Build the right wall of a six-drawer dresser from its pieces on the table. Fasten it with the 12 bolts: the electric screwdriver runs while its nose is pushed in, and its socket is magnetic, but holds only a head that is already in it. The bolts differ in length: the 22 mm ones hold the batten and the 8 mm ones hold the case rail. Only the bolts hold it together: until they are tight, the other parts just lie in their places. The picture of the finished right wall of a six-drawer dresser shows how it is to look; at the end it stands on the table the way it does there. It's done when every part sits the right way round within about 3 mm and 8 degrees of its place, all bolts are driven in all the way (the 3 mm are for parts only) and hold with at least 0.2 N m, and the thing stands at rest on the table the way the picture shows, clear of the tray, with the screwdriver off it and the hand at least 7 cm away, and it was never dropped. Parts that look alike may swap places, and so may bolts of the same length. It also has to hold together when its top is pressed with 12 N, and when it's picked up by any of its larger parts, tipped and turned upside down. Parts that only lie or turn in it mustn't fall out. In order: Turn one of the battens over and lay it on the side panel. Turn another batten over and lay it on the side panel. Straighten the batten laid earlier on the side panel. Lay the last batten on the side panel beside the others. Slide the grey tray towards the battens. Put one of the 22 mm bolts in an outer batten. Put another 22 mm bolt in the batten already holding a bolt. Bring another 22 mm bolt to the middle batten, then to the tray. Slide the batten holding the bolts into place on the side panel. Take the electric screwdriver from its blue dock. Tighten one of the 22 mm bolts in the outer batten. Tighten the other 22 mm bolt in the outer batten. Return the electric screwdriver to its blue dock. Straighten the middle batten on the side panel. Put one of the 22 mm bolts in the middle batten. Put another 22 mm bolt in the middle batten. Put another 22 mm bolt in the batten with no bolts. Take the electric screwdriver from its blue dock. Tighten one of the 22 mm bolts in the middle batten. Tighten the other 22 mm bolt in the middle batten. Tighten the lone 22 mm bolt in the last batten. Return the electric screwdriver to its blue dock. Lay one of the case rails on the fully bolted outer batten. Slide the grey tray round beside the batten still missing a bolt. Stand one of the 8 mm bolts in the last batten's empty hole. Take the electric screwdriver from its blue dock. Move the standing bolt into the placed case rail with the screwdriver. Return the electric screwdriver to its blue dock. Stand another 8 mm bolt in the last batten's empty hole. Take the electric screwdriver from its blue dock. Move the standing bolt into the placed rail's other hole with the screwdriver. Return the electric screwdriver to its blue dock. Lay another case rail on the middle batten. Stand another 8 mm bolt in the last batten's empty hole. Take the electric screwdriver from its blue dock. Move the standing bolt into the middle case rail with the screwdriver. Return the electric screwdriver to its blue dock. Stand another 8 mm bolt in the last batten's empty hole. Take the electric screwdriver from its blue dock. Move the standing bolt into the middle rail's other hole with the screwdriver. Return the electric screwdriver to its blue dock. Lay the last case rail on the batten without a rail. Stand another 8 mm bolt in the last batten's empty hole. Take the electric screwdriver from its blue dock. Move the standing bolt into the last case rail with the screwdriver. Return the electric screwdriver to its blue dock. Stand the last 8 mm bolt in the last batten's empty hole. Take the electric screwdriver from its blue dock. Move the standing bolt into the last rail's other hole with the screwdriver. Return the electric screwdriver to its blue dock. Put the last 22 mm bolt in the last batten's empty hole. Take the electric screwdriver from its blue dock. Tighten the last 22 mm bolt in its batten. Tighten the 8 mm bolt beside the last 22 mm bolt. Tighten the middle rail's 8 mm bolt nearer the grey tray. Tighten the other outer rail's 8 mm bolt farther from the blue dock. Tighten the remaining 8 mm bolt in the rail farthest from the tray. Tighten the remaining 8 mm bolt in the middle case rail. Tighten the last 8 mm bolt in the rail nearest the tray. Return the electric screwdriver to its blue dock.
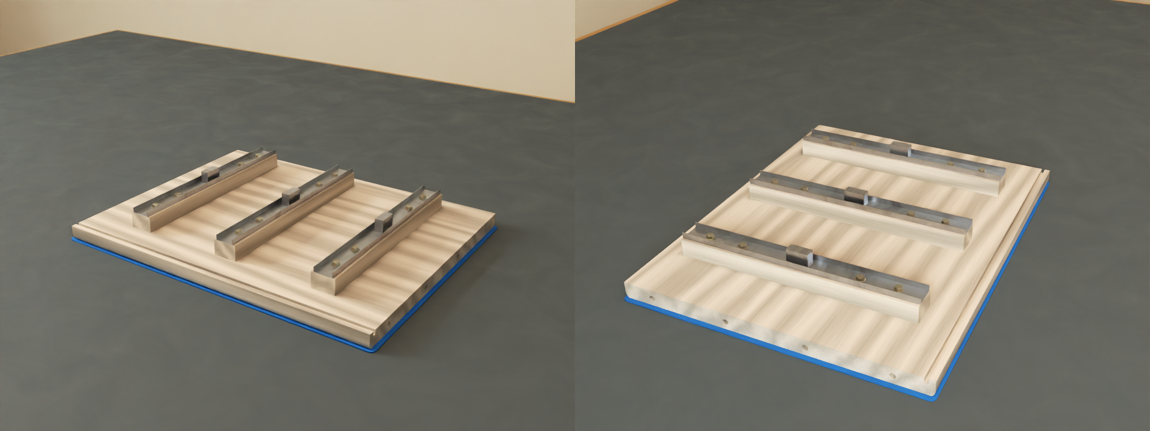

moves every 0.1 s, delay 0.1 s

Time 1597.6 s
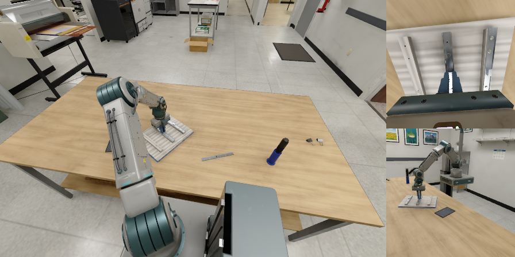C546 R449686418499600499567501575006e440571352 E420547

R501501500
R502501499
hold
R500502501
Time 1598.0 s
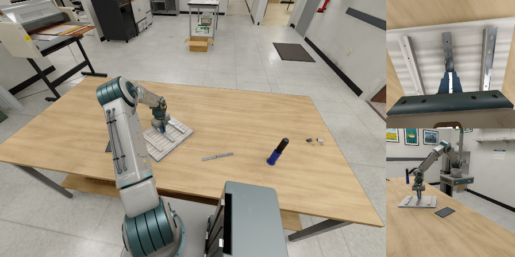C546 R450686418499600499567501575006e440570352 E420547

hold
R499501502
hold
R500502501
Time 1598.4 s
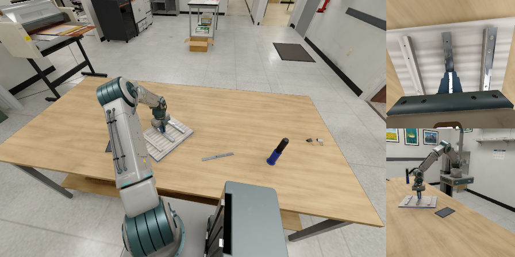C546 R449686418499600499567501575006e440571352 E420547

R501501500
R501501499
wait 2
R499502500
R498502500
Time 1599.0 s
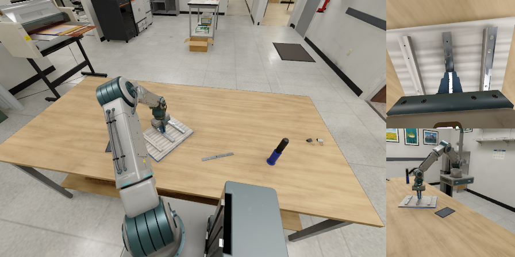C546 R449686418500600499567501575006e440570352 E420547

hold
R499501500
R500501499
R501501499
hold
R501501500
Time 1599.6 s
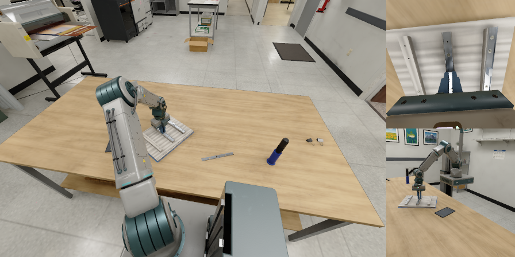C546 R450686418499600499567501575006e440570352 E420547

hold
R500501501
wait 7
Re480510497
hold
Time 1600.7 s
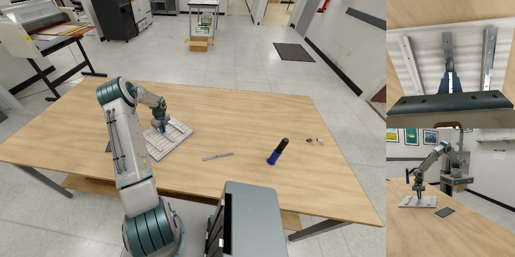C546 R449686418499600499567501575006e437572351 E420547

hold
hold
hold
hold
